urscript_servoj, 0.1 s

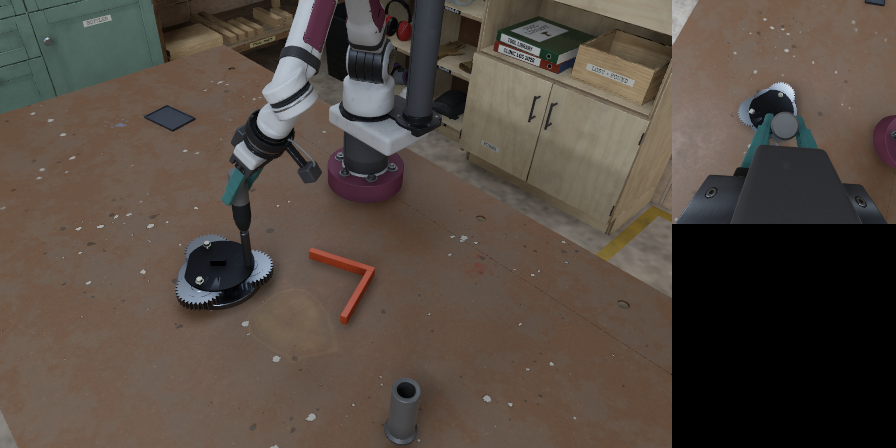R joints -30 24 102 -54 78 100, 373 81 199, 13 -49 -86, -97 -26 0, 31. Camera 737 746 758, -50 -57 -65, -75 66 0
servoj([-0.5293, 0.4250, 1.7803, -0.9440, 1.3590, 1.7445])
rq_move(157)

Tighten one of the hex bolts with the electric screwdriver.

servoj([-0.5275, 0.4318, 1.7842, -0.9391, 1.3465, 1.7517])
rq_move(255)
